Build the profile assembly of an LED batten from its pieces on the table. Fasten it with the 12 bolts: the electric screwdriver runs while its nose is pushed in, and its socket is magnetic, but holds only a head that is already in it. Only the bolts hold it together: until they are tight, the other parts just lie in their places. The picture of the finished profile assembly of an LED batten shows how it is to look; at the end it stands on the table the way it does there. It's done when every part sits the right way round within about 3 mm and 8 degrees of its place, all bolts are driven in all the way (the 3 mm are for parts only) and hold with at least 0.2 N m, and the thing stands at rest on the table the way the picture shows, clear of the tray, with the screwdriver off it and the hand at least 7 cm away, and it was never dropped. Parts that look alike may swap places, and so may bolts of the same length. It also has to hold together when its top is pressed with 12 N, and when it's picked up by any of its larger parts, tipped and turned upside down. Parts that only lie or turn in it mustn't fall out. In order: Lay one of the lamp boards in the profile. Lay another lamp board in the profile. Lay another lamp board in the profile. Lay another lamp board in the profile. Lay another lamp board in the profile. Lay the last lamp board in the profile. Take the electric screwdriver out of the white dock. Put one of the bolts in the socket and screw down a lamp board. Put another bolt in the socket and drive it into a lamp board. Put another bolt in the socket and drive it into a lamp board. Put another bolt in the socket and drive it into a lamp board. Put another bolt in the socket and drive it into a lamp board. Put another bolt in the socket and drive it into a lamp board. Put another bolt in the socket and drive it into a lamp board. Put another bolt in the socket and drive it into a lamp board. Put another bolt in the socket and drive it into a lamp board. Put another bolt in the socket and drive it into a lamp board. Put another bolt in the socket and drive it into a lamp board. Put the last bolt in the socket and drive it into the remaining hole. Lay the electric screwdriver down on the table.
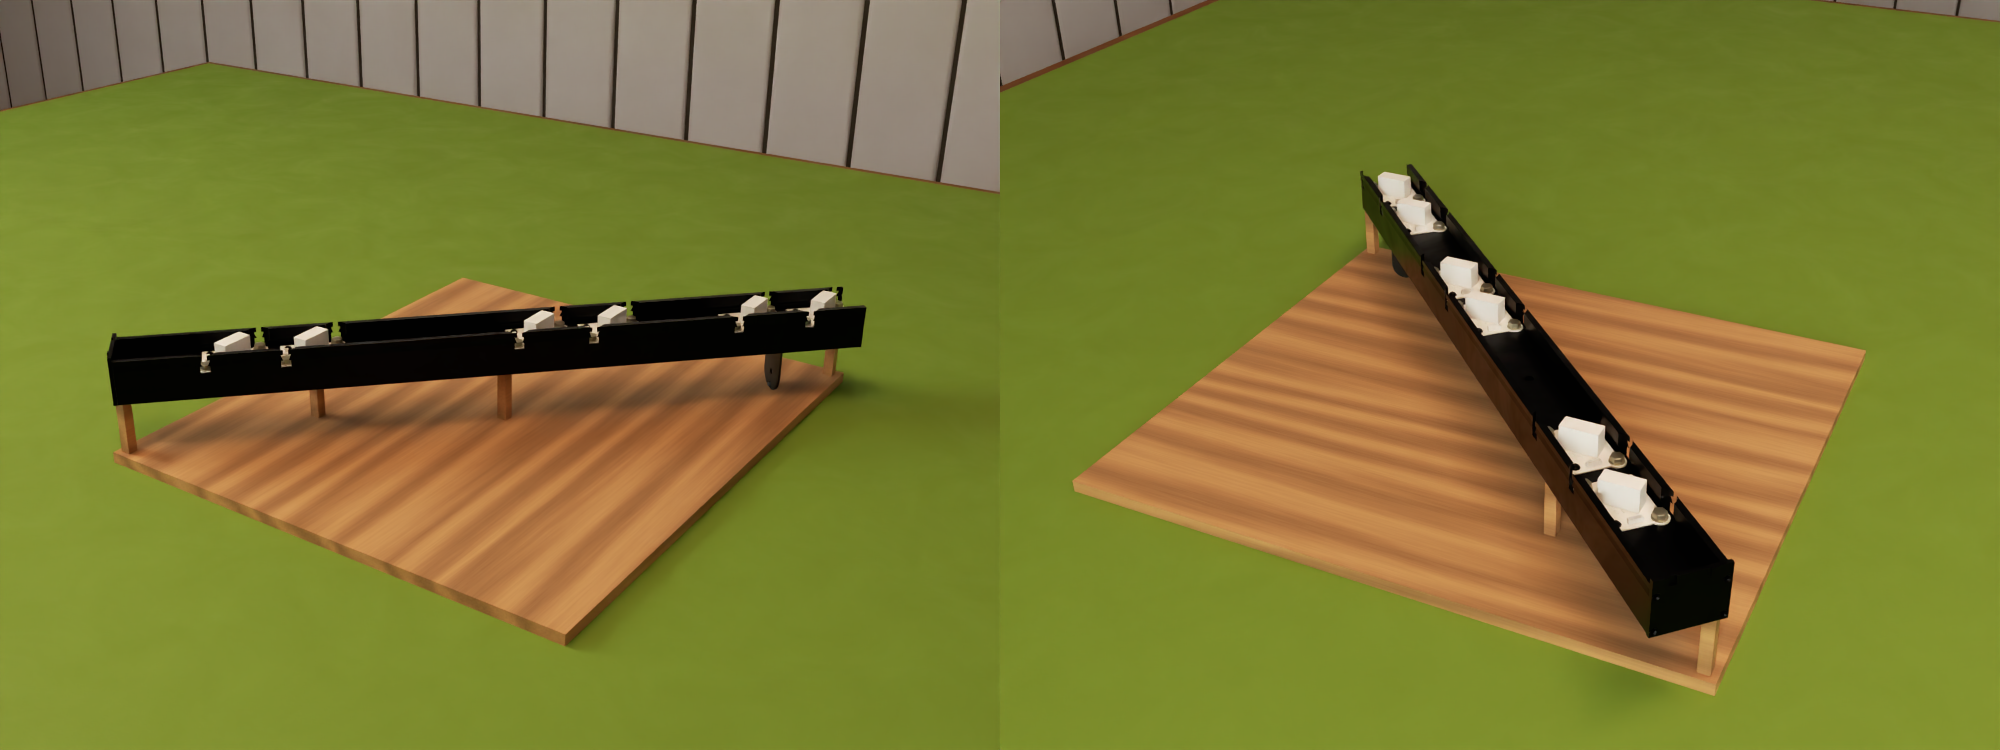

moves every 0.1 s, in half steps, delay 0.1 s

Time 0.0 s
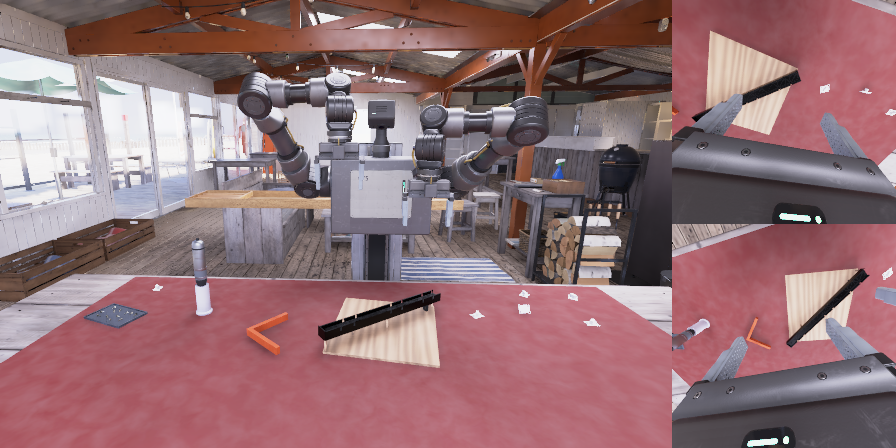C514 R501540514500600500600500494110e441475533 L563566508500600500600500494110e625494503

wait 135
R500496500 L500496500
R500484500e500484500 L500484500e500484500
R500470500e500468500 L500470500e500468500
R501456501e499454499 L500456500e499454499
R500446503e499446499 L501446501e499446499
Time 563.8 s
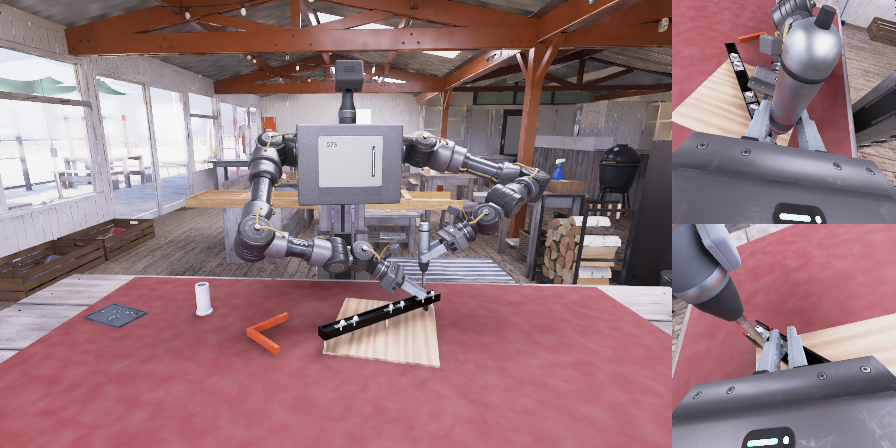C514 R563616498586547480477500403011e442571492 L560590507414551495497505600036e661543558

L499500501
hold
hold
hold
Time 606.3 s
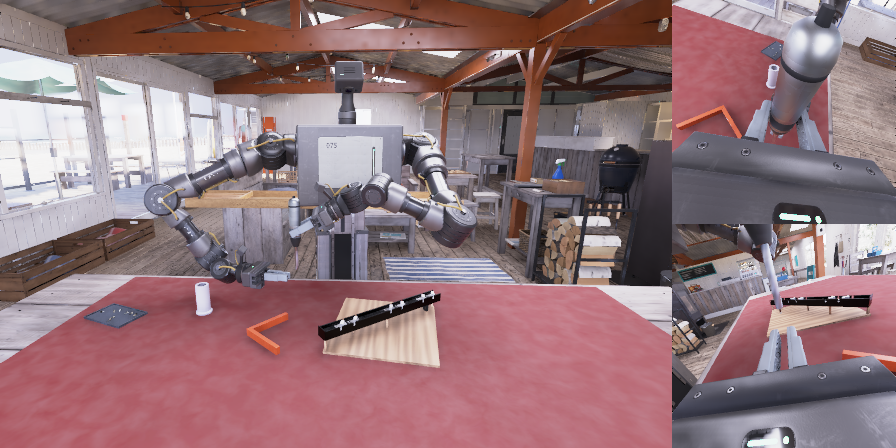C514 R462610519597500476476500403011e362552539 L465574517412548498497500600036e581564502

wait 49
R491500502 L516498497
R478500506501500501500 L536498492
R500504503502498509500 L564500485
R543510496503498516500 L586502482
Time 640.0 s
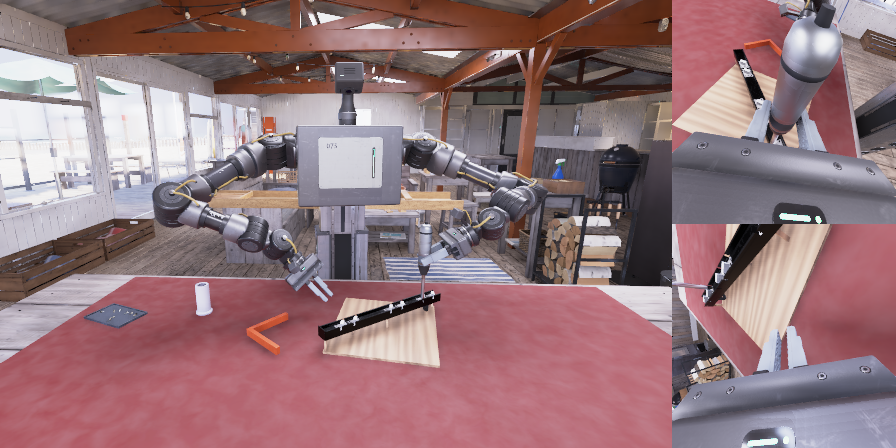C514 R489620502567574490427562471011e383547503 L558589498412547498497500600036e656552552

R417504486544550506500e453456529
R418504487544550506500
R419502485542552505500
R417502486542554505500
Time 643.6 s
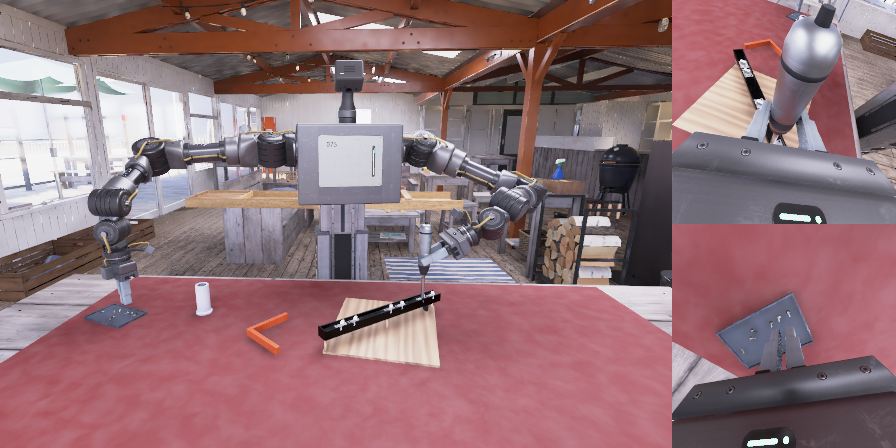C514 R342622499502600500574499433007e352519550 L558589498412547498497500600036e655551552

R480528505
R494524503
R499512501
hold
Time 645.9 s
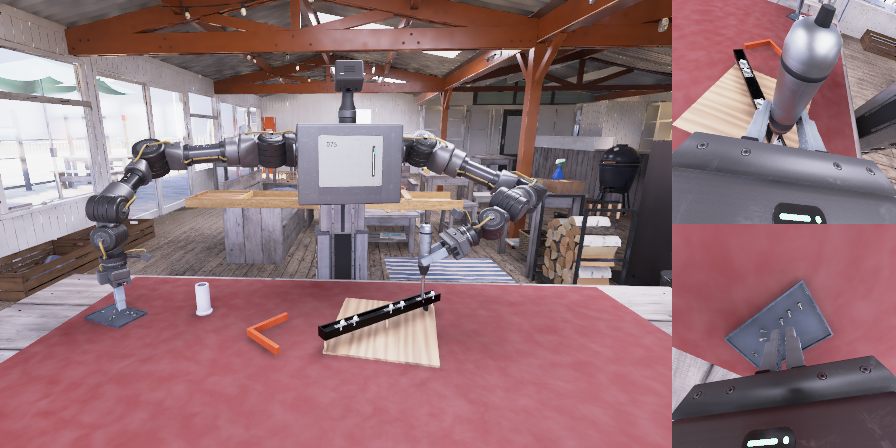C514 R340626500501600500570500429007e352520548 L558589498412547498497500600036e655551552

R500510500
R500510500
R500510500
R499510501
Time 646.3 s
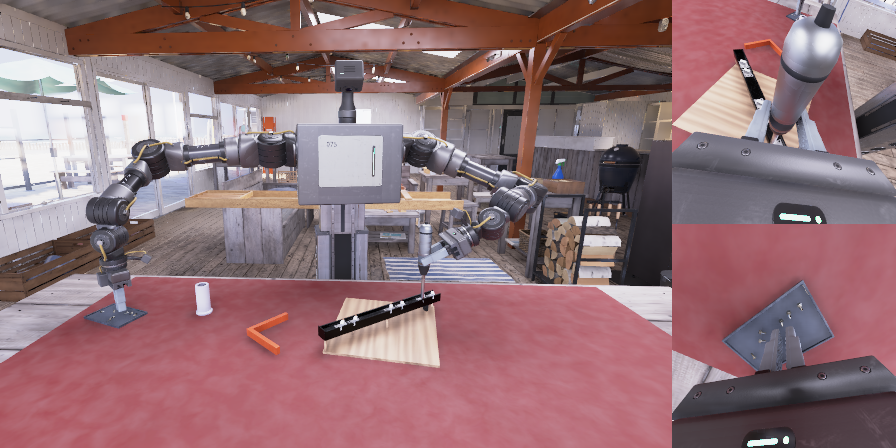C514 R340628500501600500570500429007e352521547 L558589498412547498497500600036e655551552

R499510501
R499508501
R500508500
R500508500
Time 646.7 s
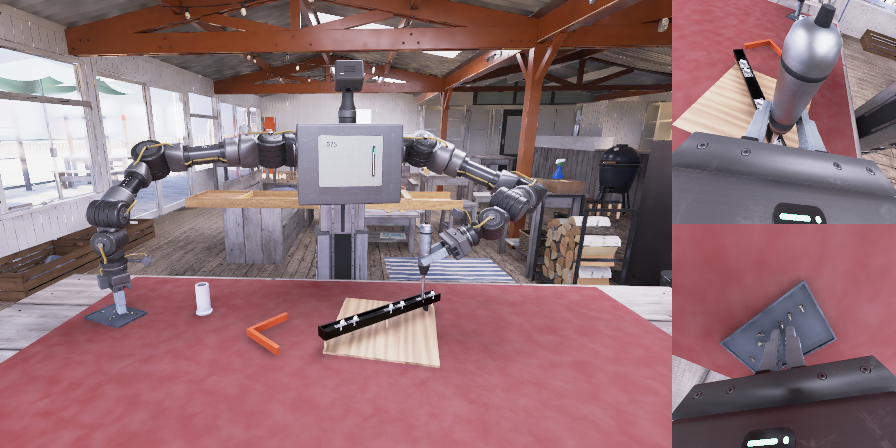C514 R340630500501600500570500429007e352522547 L558589498412547498497500600036e655551552

R500506500
R500504503
R501504501
R501504501
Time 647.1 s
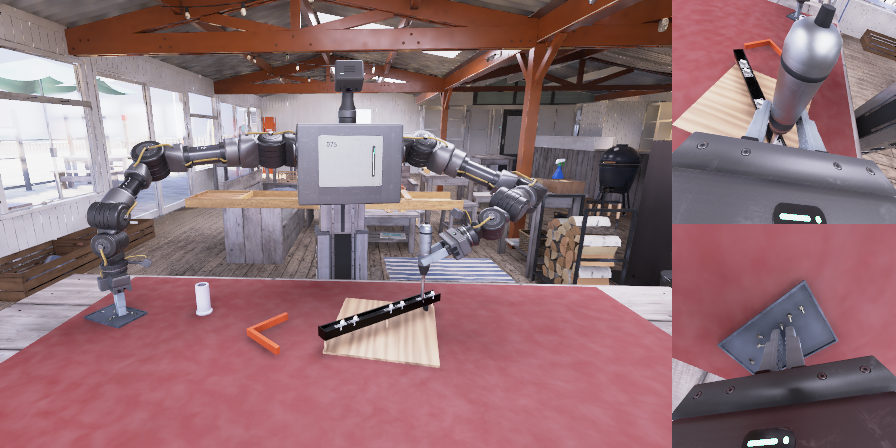C514 R340631500501600500570500429007e353522546 L558589498412547498497500600036e655551552

R500504500
R499504501
R500504500
R500504500
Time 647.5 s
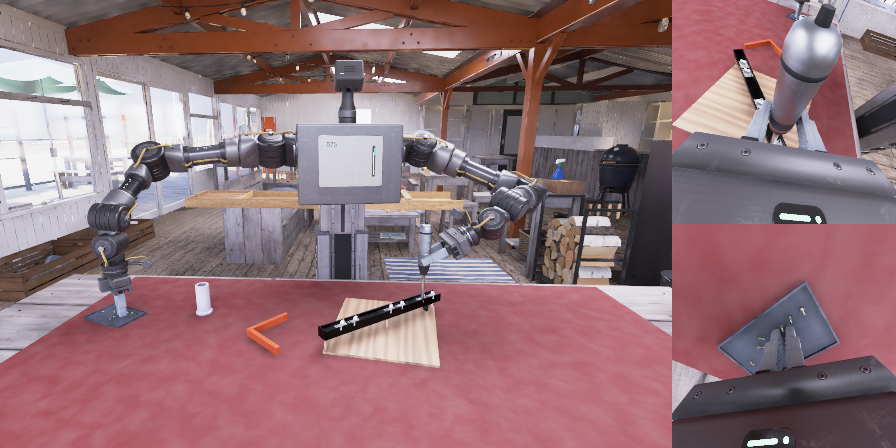C514 R340632500501600500570500429007e353523546 L558589498412547498497500600036e655551552

R500504500
R500500500
hold
hold
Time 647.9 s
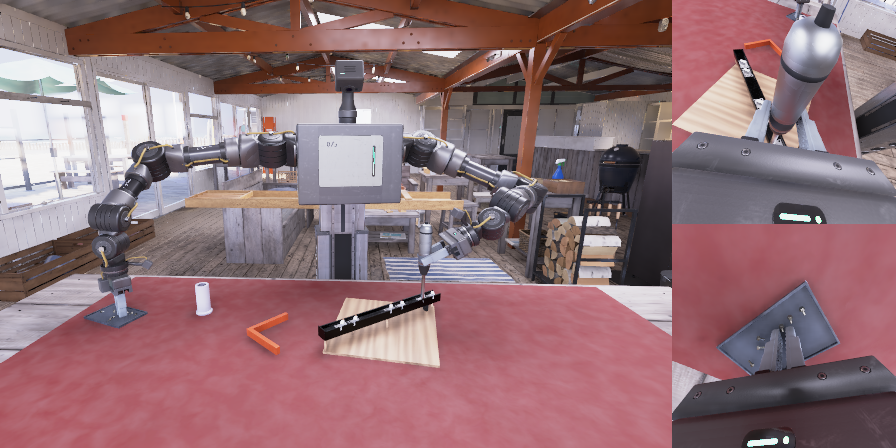C514 R340632500500600500570500429007e353523546 L558589498412547498497500600036e655551552

hold
hold
hold
R500500500500500500493
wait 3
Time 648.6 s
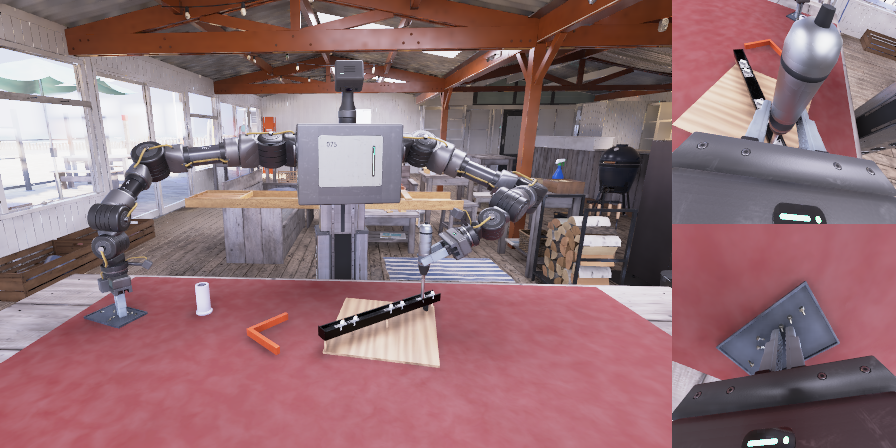C514 R340632500500600500570500429002e353523546 L558589498412547498497500600036e655551552

hold
hold
hold
hold
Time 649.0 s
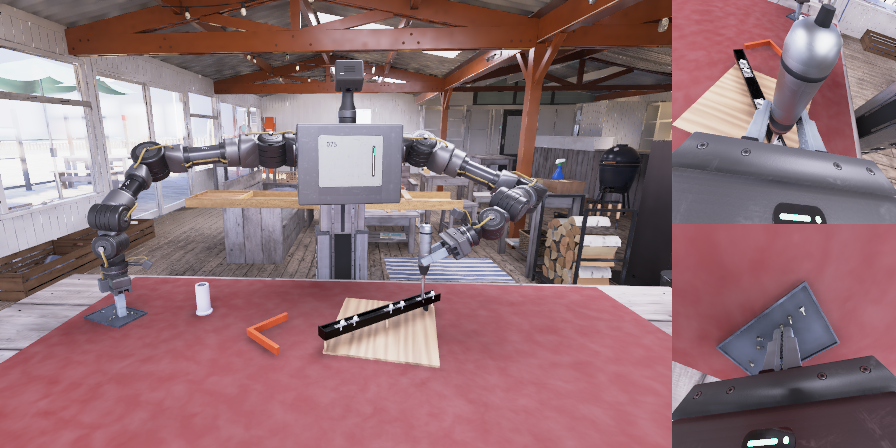C514 R340632500500600500570500429002e353523546 L558589498412547498497500600036e655551552

hold
hold
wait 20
R503498503500496500500 L500496500
R508494506500490497500 L500492500
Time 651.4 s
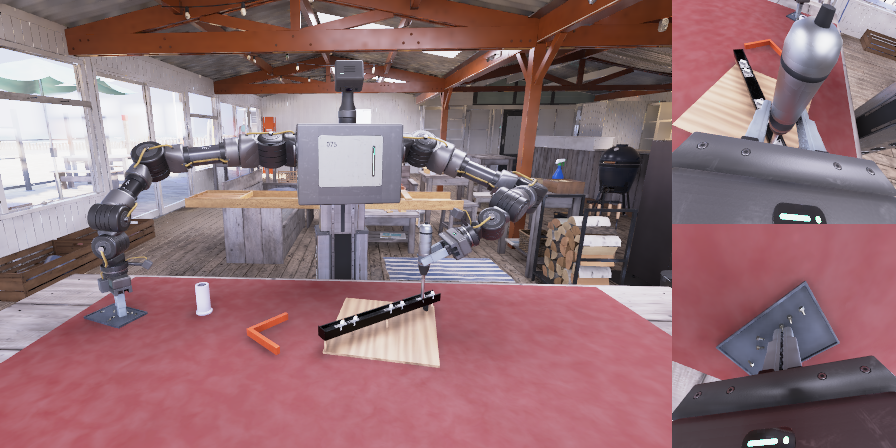C514 R340632500500600500570500429002e353523546 L558589498412547498497500600036e655551552

R515490508497480494500 L501486501
R524484511498468491500 L501484501
R532480514496456490500 L500482503
R540474520494446487500 L499478501
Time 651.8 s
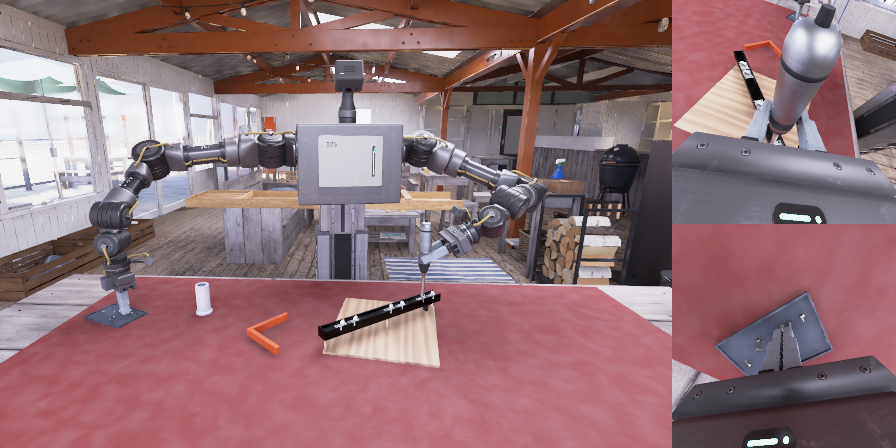C514 R343630502504600499581496442002e352521550 L558587498412547498497500600036e656550552

R547472522489440485500 L496476501
R546470523489436485500 L489474502
R546470523488434487500 L480476505
R547470522487436485500 L470480506
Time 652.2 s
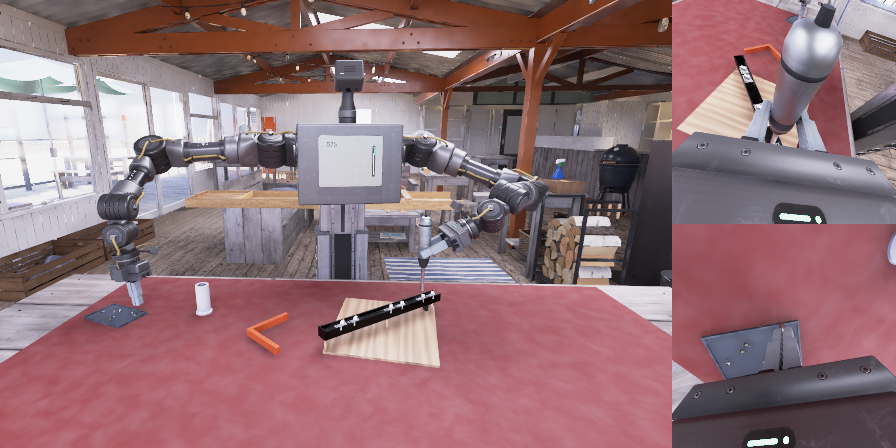C514 R352624506514599497597485481002e350516558 L557582499412547498497500600036e656549550

R548470524484436485500 L461486508
R548468524482436486500 L457490509
R548466524479436486500 L453492510
R550468522478438488500e498486540 L453494510
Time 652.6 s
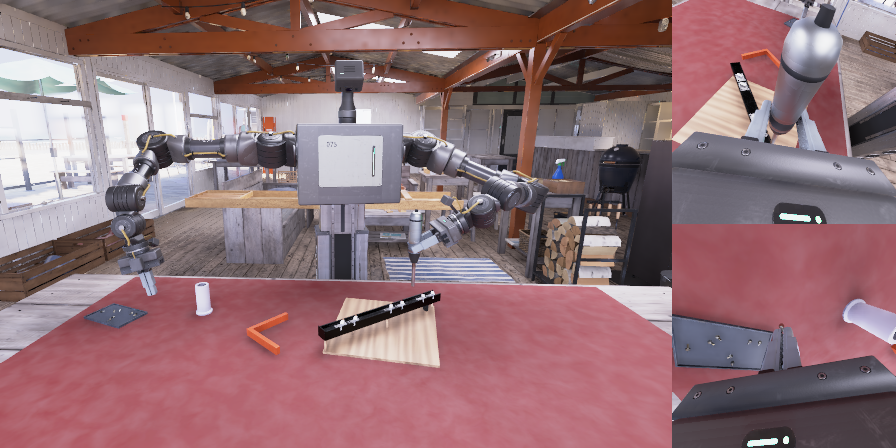C514 R362618510525597494594477526002e350512565 L549580500412547498497500600036e653552546

R547470522475438487500 L451494509
R546470521474438489500 L450494510
R546468521474440489500 L451494512
R549466521472440490500 L453494510
